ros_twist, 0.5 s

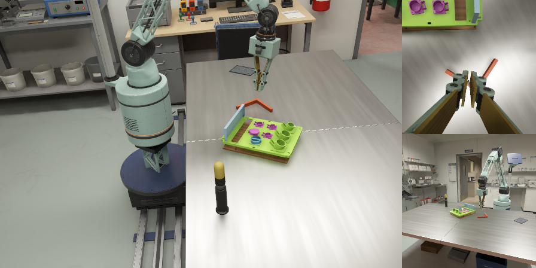R 157 -642 893, -9 8 -99, 7 100 7, 6. Base. Camera -1257 -1310 1708, 66 49 -57, 55 -83 -9

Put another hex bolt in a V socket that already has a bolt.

twist: {linear: {x: -0.184, y: -0.137, z: 0.009}, angular: {x: -0.07, y: -0.49, z: 0.09}}
gripper: {position: 0.000}
cmd_vel: {linear: {x: 0.000, y: 0.000}, angular: {z: 0.000}}
